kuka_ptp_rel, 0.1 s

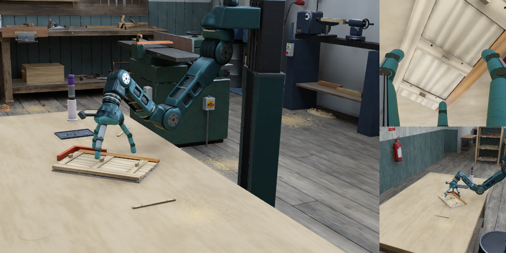R joints -31 40 95 23 -96 157, 505 317 63, 3 7 -100, -42 -90 -7, 148, tips 0 -84 153, 73 42 153, -73 42 153. Torso joints 492. Base. Camera 494 1997 593, -15 -95 -26, -99 15 3

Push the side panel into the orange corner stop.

PTP_REL {A1 0.03, A2 -0.91, A3 -0.02, A4 0.00, A5 0.86, A6 -0.38}
GRIP(147.3)
